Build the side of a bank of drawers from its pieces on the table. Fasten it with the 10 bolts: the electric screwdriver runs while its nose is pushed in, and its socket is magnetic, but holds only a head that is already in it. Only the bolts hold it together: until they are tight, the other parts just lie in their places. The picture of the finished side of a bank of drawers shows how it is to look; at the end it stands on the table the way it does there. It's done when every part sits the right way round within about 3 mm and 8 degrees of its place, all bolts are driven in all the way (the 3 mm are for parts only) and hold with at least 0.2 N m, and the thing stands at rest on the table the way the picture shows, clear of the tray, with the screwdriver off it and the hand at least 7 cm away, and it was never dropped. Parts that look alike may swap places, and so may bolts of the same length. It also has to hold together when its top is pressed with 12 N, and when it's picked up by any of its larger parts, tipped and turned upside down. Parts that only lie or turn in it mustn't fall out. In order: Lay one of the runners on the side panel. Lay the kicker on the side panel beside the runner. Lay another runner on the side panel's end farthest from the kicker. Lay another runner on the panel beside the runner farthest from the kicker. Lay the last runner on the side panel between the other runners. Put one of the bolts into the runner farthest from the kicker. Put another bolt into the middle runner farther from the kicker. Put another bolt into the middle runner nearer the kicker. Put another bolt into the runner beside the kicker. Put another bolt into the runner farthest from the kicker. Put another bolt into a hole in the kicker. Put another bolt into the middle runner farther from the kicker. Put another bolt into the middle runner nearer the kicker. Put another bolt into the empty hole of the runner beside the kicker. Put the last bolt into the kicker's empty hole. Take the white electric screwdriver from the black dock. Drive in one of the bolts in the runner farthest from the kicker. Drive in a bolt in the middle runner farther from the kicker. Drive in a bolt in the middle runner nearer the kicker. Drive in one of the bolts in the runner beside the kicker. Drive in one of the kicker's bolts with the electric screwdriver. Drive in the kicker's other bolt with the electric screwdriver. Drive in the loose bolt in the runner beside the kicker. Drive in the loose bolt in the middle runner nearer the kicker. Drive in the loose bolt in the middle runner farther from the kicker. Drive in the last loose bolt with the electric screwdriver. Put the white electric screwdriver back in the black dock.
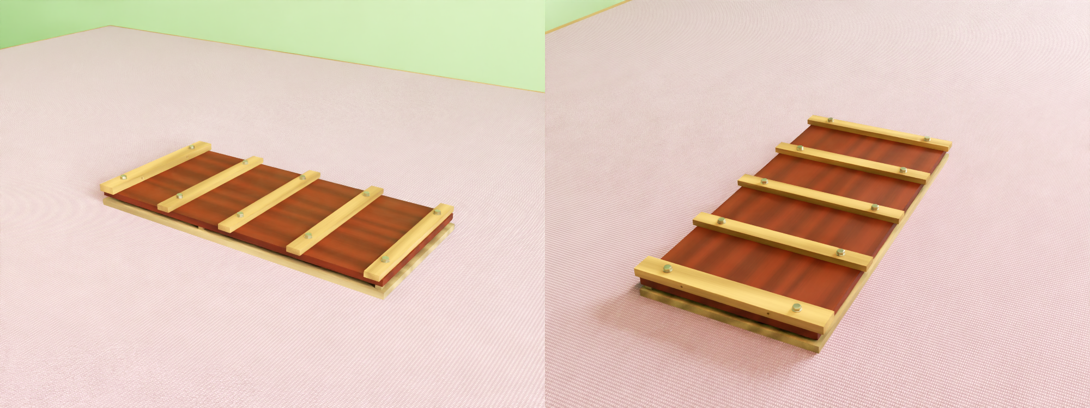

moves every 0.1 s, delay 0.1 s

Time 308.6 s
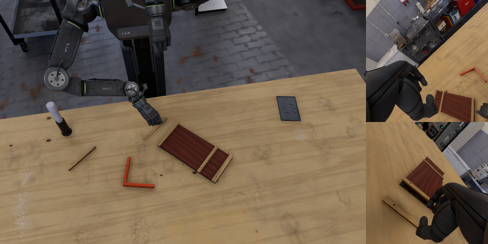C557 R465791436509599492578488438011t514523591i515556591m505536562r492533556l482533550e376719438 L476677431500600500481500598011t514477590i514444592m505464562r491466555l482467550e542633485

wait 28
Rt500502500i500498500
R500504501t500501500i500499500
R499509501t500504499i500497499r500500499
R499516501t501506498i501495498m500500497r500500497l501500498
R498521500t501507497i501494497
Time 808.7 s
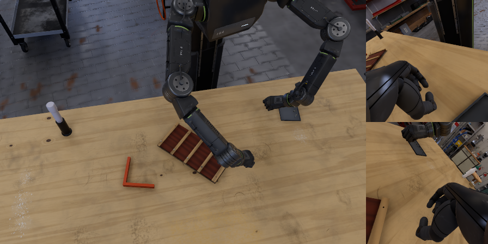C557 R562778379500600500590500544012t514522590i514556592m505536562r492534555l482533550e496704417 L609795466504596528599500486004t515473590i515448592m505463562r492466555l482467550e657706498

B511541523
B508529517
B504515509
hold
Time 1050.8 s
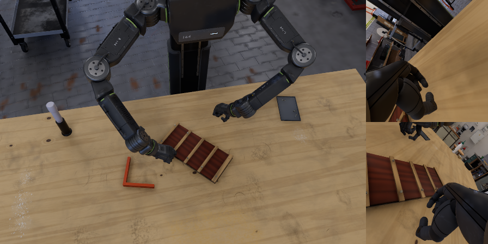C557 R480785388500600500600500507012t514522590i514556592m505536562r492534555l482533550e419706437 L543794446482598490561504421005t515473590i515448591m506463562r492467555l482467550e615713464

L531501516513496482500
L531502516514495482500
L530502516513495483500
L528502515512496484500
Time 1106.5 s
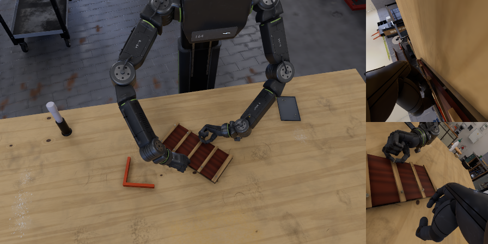C557 R494784378501600500600499506012t514522590i514556592m505536562r492534555l482533550e443710435 L518797415428542446558495419000t515466590i516455592m506463559r492466553l482467547e603743472

Lt500502500i500498500
Lt500503500i500497500
Lt500506500i499494500m500500502r500500501l500500501
Lr500500502l500500502
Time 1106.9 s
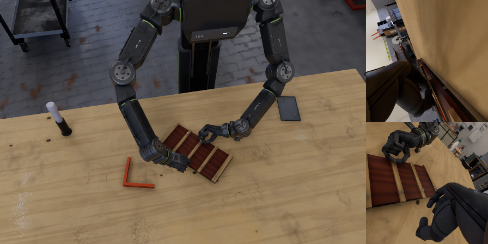C557 R494784378501600500600499506012t514522590i514556592m505536562r492534555l482533550e443710435 L518797415428542446558495419000t515468590i516453592m506463559r492466553l482467547e603743472

Lm500500503l500500502
Ll500500502
Lt499501500r500500501
hold
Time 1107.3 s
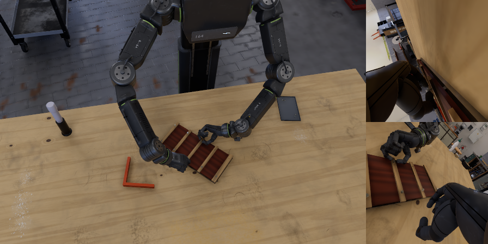C557 R494784378501600500600499506012t514522590i514556592m505536562r492534555l482533550e443710435 L518797415428542446558495419004t515472590i515448592m506463562r492466555l482467549e603743472

hold
hold
hold
hold
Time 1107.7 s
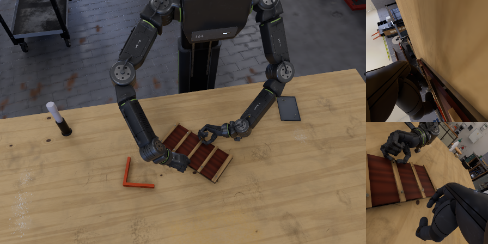C557 R494784378501600500600499506012t514522590i514556592m505536562r492534555l482533550e443710435 L518797415428542446558495419005t514473590i515448592m506463562r492466555l482467550e603743472

hold
hold
hold
hold
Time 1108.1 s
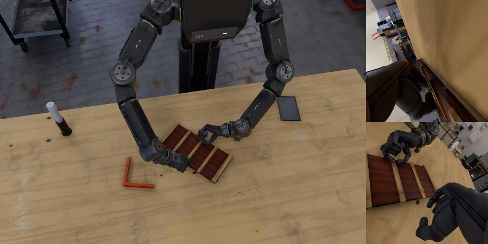C557 R494784378501600500600499506012t514522590i514556592m505536562r492534555l482533550e443710435 L518797415428542446558495419005t514473590i515448592m506463562r492466555l482467550e603743472

hold
hold
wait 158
L501495501
L501491502
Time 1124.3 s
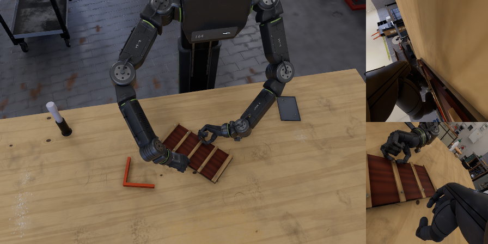C557 R494784378501600500600499506012t514522590i514556592m505536562r492534555l482533550e443710435 L518797415428542446558495419005t514473590i515448592m506463562r492466555l482467550e603743472

L503487503502498500500
L507486505504495501500
L513487508508491501500
L517489510510489502500
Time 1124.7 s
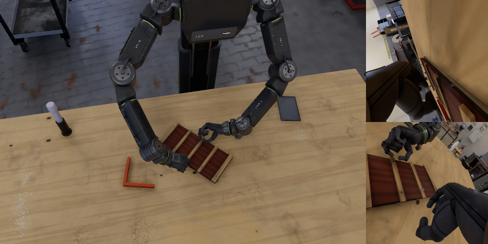C557 R494784378501600500600499506012t514522590i514556592m505536562r492534555l482533550e443710435 L519793416429544445560497420005t514473590i515448592m506463562r492466555l482467550e607741472

L521493512512486502500
L523496513513484503500
L525497514514483503500
L526497514514483503500
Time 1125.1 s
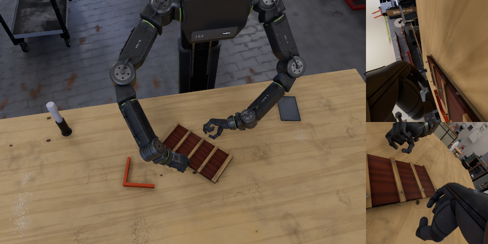C557 R494784378501600500600499506012t514522590i514556592m505536562r492534555l482533550e443710435 L526790419438550440573508432005t514473590i515448592m506463562r492466555l482467550e617740477

L527498513514483503500
L526498513513482503500
L526498513513482503500
L525498513512481502500
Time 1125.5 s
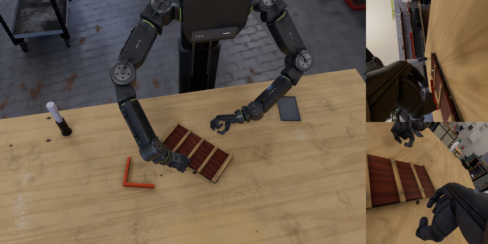C557 R494784378501600500600499506012t514522590i514556592m505536562r492534555l482533550e443710435 L536790423449559437585522452005t514473590i515448592m506463562r492466555l482467550e626738485

L525498513512481502500
L526498513512481503500
L527498513511481503500
L528499513511481503500
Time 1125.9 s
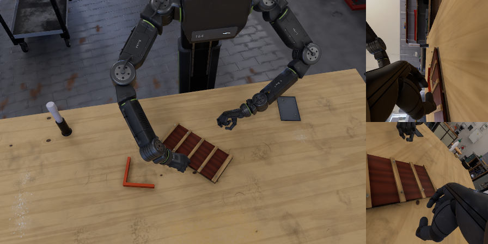C557 R494784378501600500600499506012t514522590i514556592m505536562r492534555l482533550e443710435 L545790428463568437593530477005t514473590i515448592m506463562r492466555l482467550e634734492

L528499512510480503500
L527500512510480503500
L527499511510480503500
L527499511509480503500
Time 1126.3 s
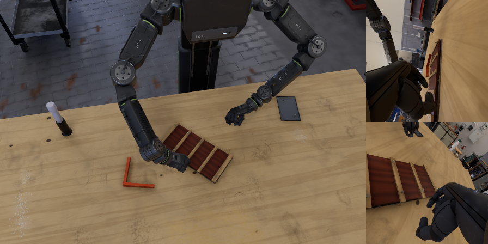C557 R494784378501600500600499506012t514522590i514556592m505536562r492534555l482533550e443710435 L556789432475575439594535505005t514473590i515448592m506463562r492466555l482467550e640730499

L527498511509480503500
L528499511509479504500
L529500511508479504500
L529500511508479504500
